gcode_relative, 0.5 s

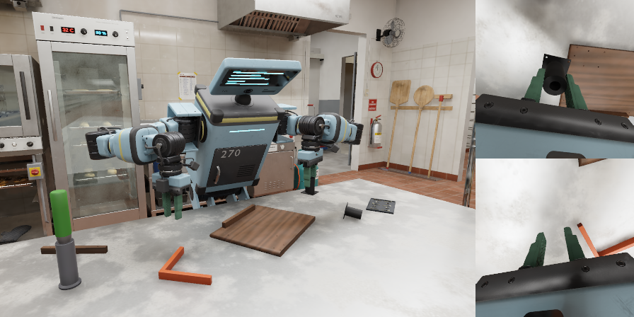R 448 -411 98, 0 0 -100, 87 50 0, 32. L 466 96 127, 0 1 -100, 39 -92 -1, 33. Base. Camera 1282 -627 421, -87 45 -19, 46 89 -1

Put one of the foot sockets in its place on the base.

T2 G91 G1 X37.9 Y-97.5 Z11.3 A-0.3 B0.3 C5.7 S0.0
